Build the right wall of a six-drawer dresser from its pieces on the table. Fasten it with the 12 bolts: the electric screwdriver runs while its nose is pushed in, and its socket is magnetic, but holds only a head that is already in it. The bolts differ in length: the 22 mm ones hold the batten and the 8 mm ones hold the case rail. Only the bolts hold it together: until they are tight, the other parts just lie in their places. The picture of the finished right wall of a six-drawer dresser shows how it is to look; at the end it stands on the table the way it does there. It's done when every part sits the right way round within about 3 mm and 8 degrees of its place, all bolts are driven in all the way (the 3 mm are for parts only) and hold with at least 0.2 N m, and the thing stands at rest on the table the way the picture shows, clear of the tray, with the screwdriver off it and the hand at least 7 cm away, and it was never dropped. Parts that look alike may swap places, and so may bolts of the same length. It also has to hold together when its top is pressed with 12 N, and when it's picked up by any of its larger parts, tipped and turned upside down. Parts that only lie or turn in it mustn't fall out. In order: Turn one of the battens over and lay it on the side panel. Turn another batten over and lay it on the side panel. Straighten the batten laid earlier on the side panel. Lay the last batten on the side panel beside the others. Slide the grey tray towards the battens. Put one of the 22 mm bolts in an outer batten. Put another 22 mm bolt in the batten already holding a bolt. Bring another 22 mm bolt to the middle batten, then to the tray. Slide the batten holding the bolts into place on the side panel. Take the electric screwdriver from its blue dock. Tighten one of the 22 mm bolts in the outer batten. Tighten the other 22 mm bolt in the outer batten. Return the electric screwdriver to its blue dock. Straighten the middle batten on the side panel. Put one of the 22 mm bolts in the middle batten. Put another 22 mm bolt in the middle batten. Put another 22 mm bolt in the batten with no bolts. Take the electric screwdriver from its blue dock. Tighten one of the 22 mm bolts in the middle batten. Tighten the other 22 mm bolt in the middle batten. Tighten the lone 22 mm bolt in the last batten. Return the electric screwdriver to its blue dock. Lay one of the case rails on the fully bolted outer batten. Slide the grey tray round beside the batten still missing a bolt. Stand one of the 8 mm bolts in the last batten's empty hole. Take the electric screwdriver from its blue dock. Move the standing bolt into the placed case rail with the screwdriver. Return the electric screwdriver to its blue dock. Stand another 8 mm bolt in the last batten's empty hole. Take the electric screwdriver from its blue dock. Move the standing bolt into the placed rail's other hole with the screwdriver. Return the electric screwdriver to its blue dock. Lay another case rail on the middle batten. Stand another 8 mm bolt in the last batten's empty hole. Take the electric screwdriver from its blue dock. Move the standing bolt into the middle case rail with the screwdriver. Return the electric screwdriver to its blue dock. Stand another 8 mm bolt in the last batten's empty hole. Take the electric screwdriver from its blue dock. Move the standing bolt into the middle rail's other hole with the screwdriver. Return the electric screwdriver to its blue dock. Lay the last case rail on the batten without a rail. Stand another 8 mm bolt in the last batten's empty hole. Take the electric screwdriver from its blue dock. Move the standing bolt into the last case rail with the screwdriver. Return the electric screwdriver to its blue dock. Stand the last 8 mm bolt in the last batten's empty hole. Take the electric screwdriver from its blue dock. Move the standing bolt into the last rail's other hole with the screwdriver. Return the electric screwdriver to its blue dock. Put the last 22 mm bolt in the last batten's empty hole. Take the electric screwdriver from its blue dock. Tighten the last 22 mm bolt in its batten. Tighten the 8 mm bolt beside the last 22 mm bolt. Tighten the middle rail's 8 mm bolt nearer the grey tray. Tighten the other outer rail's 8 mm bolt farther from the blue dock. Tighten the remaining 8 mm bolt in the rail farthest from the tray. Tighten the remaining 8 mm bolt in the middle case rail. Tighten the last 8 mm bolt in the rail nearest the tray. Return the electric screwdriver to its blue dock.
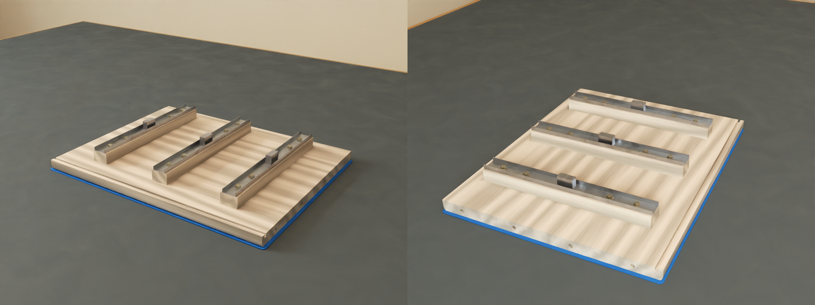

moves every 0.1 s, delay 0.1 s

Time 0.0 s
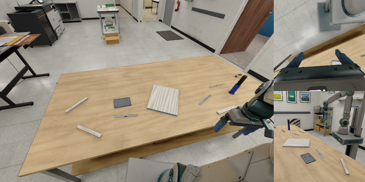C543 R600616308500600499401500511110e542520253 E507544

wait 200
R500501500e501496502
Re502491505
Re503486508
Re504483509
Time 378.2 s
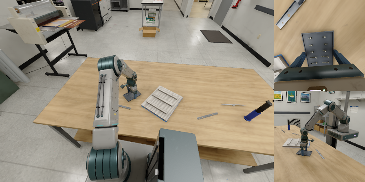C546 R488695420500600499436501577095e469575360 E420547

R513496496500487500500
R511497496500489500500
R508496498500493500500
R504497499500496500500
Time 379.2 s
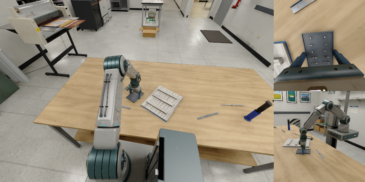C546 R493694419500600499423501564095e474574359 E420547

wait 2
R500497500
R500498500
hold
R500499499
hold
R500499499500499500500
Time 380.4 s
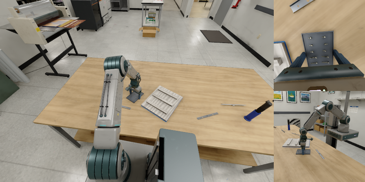C546 R493696419500600499422501563095e474575360 E420547

R500496499
hold
hold
hold
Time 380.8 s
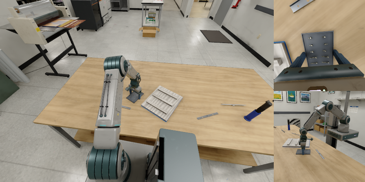C546 R493696419500600499422501563095e474575360 E420547

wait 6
R500500499500500500514
hold
hold
R500501499500500500500
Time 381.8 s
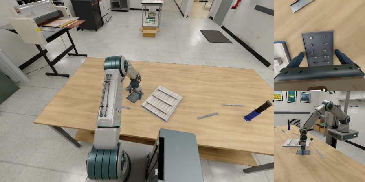C546 R493695419500600499422500563109e474575360 E420547

hold
R500500500
hold
hold
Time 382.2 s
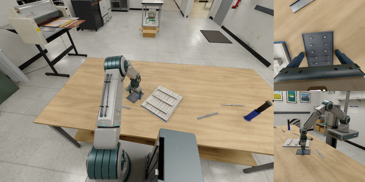C546 R494696419500600499422500563109e474575360 E420547

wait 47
R500498500
R500495500
R500492499500501500500
R501488499500503499500
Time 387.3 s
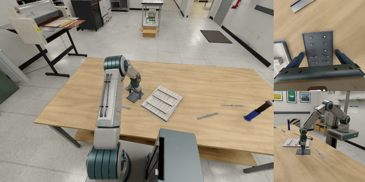C546 R494694419500600499422500563109e474573359 E420547

R502486500499507498500
R503487502499514497500
R505491503498521496500
R507495503498528494500
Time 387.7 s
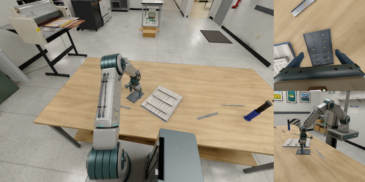C546 R495689419503600497435504576109e470572359 E420547

R507499503498532492460
R507500503498534491460
R507500503499535490460
R508500503501535489460
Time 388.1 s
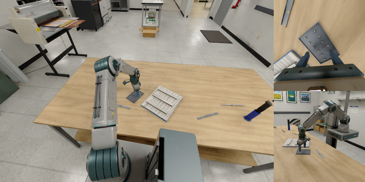C546 R498689420513599491478512597065e461578361 E420547

R507501503502535489460
R508501504502534489488
R508501503503533489500
R507500503503530489500
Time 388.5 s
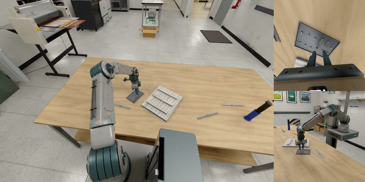C546 R501689422521597486521510597022e455585362 E420547

R506500502503525490500
R505500502502518493500
R503501501502511495500
R502500500501505498500
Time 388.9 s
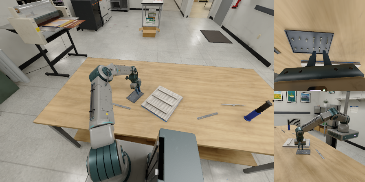C546 R503689422528594481553501585022e451593364 E420547

hold
R500500500500500500500
hold
hold
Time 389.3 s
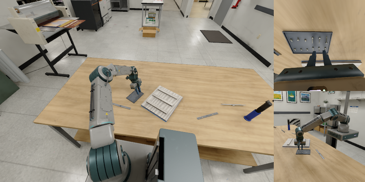C546 R503689422528594481554501584022e451593364 E420547

hold
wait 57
R500501500500500500487
R500503500500501500500
R499505500500502500500
